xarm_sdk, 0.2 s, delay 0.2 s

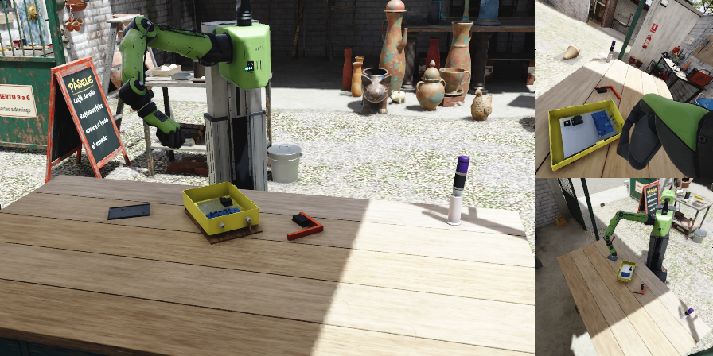R 492 -457 1035, -10 10 -99, 77 64 -1, 0, tips 18 41 105, 19 54 107, 7 45 66, -10 42 58. Base. Camera 2159 -887 1590, -85 39 -37, 43 90 -3
arm.set_servo_cartesian([491.7, -457.0, 1035.2, -179.4, -8.0, 129.7])
arm.set_gripper_position(0)
arm.move_thumb(18.1, 40.6, 105.5)
arm.move_index(19.1, 53.6, 107.3)
arm.move_middle(6.7, 44.7, 65.6)
arm.move_ring(-10.0, 42.0, 58.5)
base.move(0.0, 0.0, 0.0)

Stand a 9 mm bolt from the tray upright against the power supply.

arm.set_servo_cartesian([498.9, -439.8, 1039.9, -179.2, -7.3, 131.0])
arm.move_thumb(18.7, 42.7, 104.4)
arm.move_index(19.5, 51.5, 106.2)
arm.move_middle(6.7, 44.8, 65.0)
arm.move_ring(-10.0, 41.8, 57.8)
base.move(0.0, 0.0, 13.8)
